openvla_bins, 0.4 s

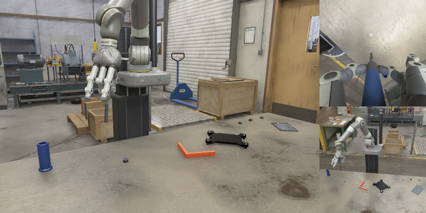R -204 -48 897, -8 99 14, -17 12 -98, 22, tips 0 -26 157, 30 103 174, 0 20 159, -30 95 176. Base. Camera 426, 0 -98 -22

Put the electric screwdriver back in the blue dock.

58 136 110 131 178 135 12 128 128 128 128 128 128 128 128 128 128 128 128 128 128 128
